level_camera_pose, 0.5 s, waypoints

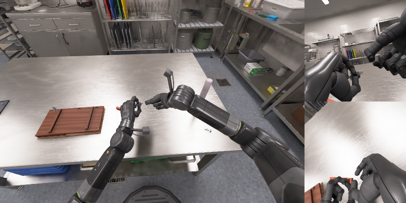R -25 460 408, -86 50 10, 39 54 74, 4, tips 18 33 106, 18 61 108, 7 43 74, -10 40 66, -21 39 60. L -67 492 422, 34 55 76, 30 71 -64, 0, tips 17 -39 106, 19 -57 108, 7 -44 65, -10 -42 58, -22 -41 53. Base. Camera 601, 0 74 67, 100 0 0
R494615352414550510539554574004t500500500i500500500m500500500r500500500l500500500 L483623355534555576530571436000t500500500i500500500m500500500r500500500l500500500 B500500500

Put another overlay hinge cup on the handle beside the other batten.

R489618353414550509539555574004t500500501m500500499l500500499 L482622355536548580540570441000t500497498i501503498m500500501l500501500
